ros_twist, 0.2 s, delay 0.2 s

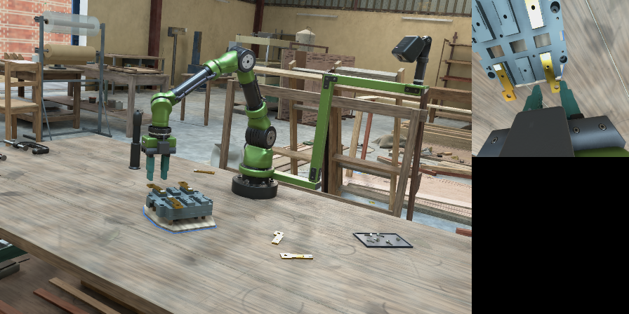R 411 -118 111, 0 1 -100, 90 -44 0, 34. Camera 1481 820 532, -83 -51 -23, -54 83 10

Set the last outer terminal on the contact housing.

twist: {linear: {x: -0.054, y: 0.217, z: 0.000}, angular: {x: -0.01, y: -0.01, z: -0.49}}
gripper: {position: 0.038}
